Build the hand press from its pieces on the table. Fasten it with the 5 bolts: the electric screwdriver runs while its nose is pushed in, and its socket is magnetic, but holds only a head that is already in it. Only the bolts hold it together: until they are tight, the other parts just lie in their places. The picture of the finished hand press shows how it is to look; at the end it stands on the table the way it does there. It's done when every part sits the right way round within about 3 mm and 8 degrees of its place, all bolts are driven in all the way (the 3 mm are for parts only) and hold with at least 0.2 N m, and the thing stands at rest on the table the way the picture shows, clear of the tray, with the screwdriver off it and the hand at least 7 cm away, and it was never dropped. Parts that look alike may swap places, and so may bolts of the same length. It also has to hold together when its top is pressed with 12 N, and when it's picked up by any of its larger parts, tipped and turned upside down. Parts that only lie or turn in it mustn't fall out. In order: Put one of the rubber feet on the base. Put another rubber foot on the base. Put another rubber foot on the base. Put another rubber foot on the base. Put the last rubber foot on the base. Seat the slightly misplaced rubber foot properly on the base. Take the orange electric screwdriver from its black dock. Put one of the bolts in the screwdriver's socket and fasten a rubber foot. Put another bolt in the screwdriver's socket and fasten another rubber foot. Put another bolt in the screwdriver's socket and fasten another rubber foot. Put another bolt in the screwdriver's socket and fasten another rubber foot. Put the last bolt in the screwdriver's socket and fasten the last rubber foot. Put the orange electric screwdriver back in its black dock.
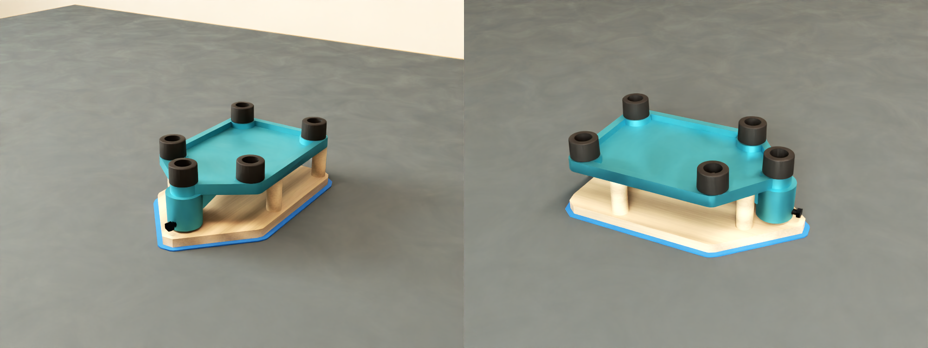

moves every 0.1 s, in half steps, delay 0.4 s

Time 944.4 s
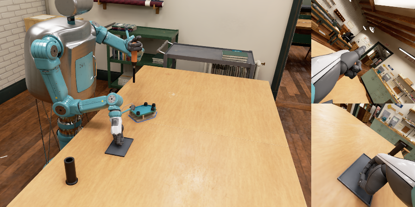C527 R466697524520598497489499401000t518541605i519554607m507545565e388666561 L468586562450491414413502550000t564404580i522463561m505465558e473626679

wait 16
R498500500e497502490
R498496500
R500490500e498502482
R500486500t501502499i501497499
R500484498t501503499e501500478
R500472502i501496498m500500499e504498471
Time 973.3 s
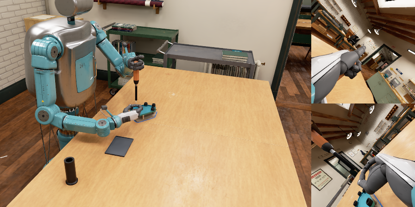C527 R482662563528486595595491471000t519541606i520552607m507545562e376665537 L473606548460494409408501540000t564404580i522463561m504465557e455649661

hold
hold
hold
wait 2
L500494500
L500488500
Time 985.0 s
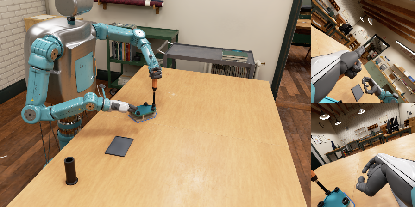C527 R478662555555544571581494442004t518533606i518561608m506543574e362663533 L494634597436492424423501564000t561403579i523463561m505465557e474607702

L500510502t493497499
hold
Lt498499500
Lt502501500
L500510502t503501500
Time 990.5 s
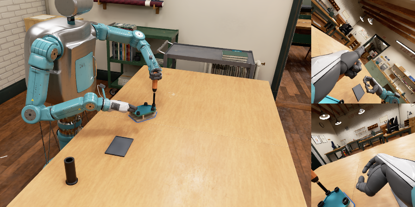C527 R478662555555544571581494442004t518533606i518561608m506543574e362663533 L494636597436493424423502564000t562403579i523463561m505465558e473610703

hold
hold
hold
hold
hold
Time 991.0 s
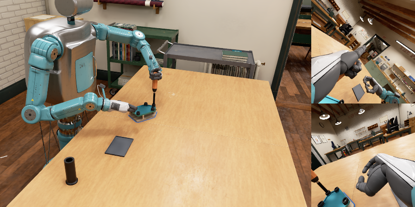C527 R478662555555544571581494442004t518533606i518561608m506543574e362663533 L494636597436493424423502564000t566405580i523463561m505465558e473610702

hold
hold
hold
hold
hold
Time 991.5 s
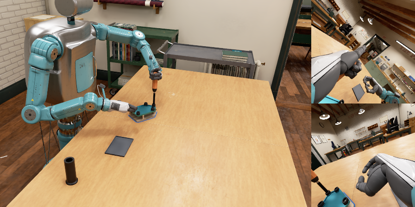C527 R478662555555544571581494442004t518533606i518561608m506543574e362663533 L494636597436493424423502564000t566405580i523463561m505465558e473610702

hold
hold
hold
hold
hold
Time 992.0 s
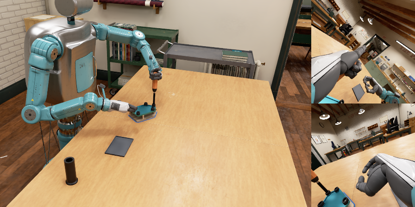C527 R478662555555544571581494442004t518533606i518561608m506543574e362663533 L494636597436493424423502564000t566405580i523463561m505465558e473610702

hold
hold
hold
hold
hold
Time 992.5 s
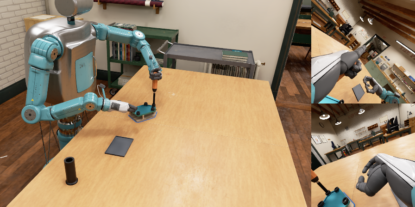C527 R478662555555544571581494442004t518533606i518561608m506543574e362663533 L494636597436493424423502564000t566405580i523463561m505465558e473610702

hold
hold
hold
hold
hold
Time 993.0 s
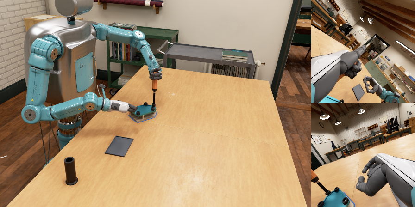C527 R478662555555544571581494442004t518533606i518561608m506543574e362663533 L494636597436493424423502564000t566405580i523463561m505465558e473610702

hold
hold
hold
hold
hold
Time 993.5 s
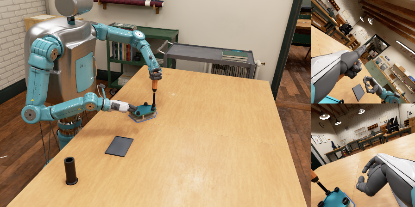C527 R478662555555544571581494442004t518533606i518561608m506543574e362663533 L494636597436493424423502564000t566405580i523463561m505465558e473610702

hold
hold
hold
hold
hold
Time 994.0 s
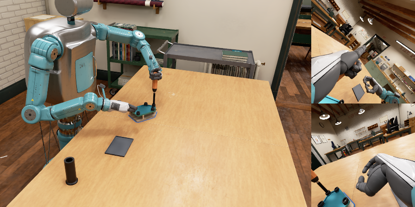C527 R478662555555544571581494442004t518533606i518561608m506543574e362663533 L494636597436493424423502564000t566405580i523463561m505465558e473610702

hold
hold
hold
hold
hold
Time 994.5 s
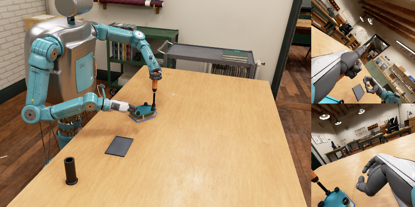C527 R478662555555544571581494442004t518533606i518561608m506543574e362663533 L494636597436493424423502564000t566405580i523463561m505465558e473610702

hold
R499500496
R494494485 L500504500
R488488469 L500498500
R481480452e479474446 L500492502
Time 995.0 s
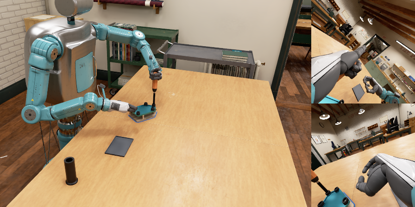C527 R478662555555544571581494442004t518533606i518561608m506543574e362663533 L494636597436493424423502564000t566405580i523463561m505465558e473610702

R475474439 L500486502
R472470429 L500478500
R467468424 L500468500
R467466422 L500460500
R470466425 L498450498
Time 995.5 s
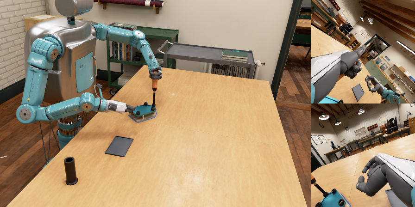C527 R474658546555544571581494442004t518533606i518561608m506543574e357658523 L494634597436492423423500564000t565405580i522463561m505465558e473609703

R475472435 L489444493
R479476446 L474446485
R484484460 L448458473
R488490473 L426470462
R494496487 L415478455502500500500
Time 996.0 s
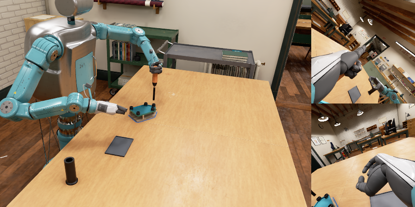C527 R466649526554544571581494442004t518533606i518561608m506543574e348644507 L493623596436491424423501564000t565405580i522463561m505465558e473603706

L413478453
L411478454
R500500500 L411478454502502498500
L411480454
L415480457502500500500
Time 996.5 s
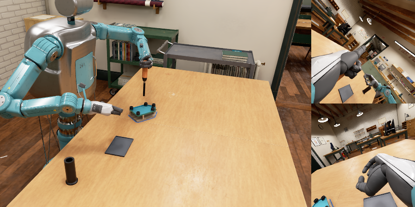C527 R463647520554544571581494442004t518533606i518561608m506543574e346639504 L475615587436492423423500564000t565404580i522463561m505465558e471607707

L428480463
L443482469
L459488477
L472492486t499500500
L485496492
